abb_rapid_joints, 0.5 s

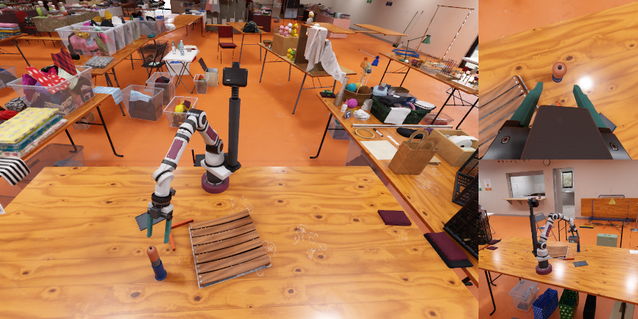R joints -23 29 88 -11 44 -12, 494 212 219, 39 17 -91, 39 -92 0, 62. Camera 667 728 979, -61 -50 -62, -66 75 5
MoveAbsJ [-23.1,28.8,87.9,-11.3,44.4,-11.6], vmax, fine, tool0;
g_MoveTo 62.3;

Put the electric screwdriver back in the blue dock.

MoveAbsJ [-23.1,28.3,87.8,-11.6,45.4,-11.8], vmax, fine, tool0;
